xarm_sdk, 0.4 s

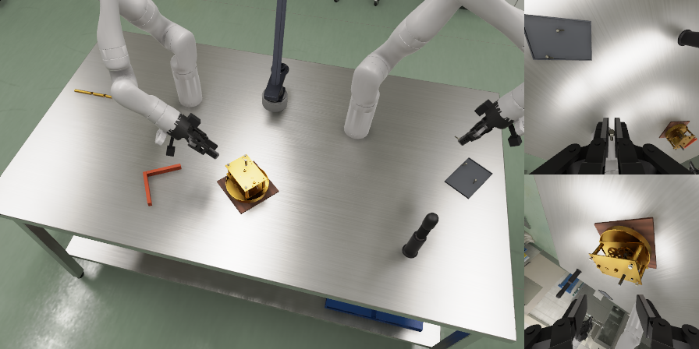R 404 -108 179, 2 77 -63, -79 -37 -48, 60. L 220 641 239, 3 -39 -92, 86 -46 22, 7. Camera 1139 258 1235, -54 -15 -83, -25 97 -1
right.set_servo_cartesian([403.6, -107.6, 179.0, -142.9, 37.6, -40.0])
right.set_gripper_position(602)
left.set_servo_cartesian([219.6, 641.1, 238.6, 166.6, 18.6, 57.3])
left.set_gripper_position(67)

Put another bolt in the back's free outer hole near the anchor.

right.set_servo_cartesian([403.5, -107.7, 179.0, -142.9, 37.6, -40.0])
left.set_servo_cartesian([244.7, 583.7, 257.8, 157.5, 18.2, 40.0])
left.set_gripper_position(0)
